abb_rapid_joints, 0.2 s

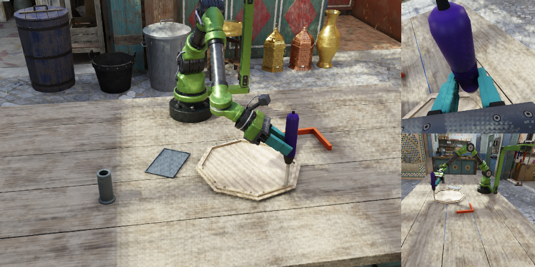R joints -10 37 -10 97 -76 -67 -107, 525 195 910, 34 80 -50, 93 -38 2, 33. Camera 1481 -205 1527, -86 14 -50, 16 99 1
MoveAbsJ [-10.4,36.7,-10.1,96.7,-75.5,-67.1,-107.1], vmax, fine, tool0;
g_MoveTo 33.4;

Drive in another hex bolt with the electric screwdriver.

MoveAbsJ [-9.0,35.0,-8.9,102.5,-69.3,-67.4,-117.8], vmax, fine, tool0;
g_MoveTo 0.5;
